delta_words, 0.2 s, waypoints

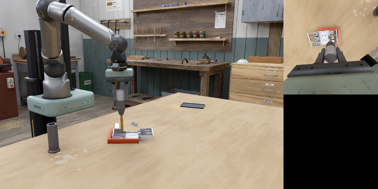R -91 243 1044, 2 100 5, -100 2 -3, 36. Base. Camera 430, 0 22 98, 100 0 0

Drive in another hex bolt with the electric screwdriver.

R left 3 down 1 near 1 tipleft 1 close 35 B500500500
